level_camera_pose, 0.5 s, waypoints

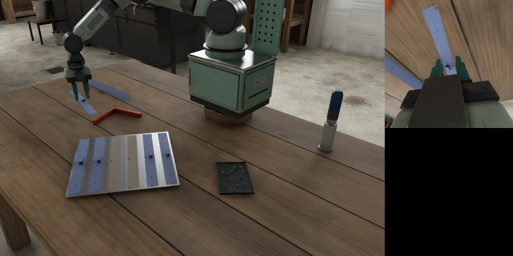R -460 567 1305, 0 100 0, -88 0 -47, 34. Camera 609, 0 48 88, 100 0 0
R385642576500600500412500453034

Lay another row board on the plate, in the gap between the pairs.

R384639578500600500401500488034
